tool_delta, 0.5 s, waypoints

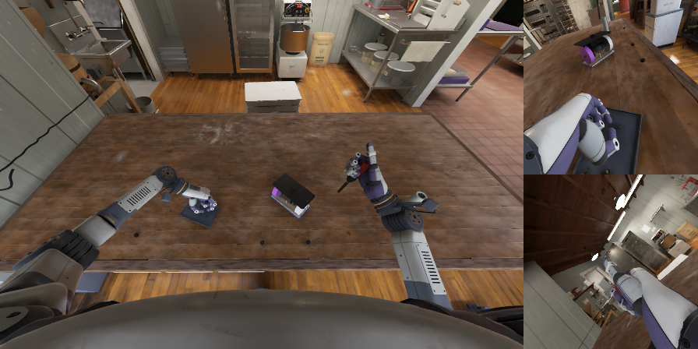R 237 380 335, -95 -21 22, 28 -28 92, 0, tips 66 95 80, 22 46 79, 5 37 68, -11 36 66, -29 46 73. L -237 686 332, 10 93 -36, -96 -1 -28, 2, tips 17 -35 106, 18 -59 108, 7 -43 74, -10 -41 66, -21 -40 59. Base. Head 0 52. Camera 699, 0 79 61, 100 0 0

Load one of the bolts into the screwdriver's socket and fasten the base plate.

R500500501500500500500t498501500i500499497m500501498r500501499l500500499 L505500512501500499501t500500500i500500500m500500499r500500500l500500500 B500500500 E496497
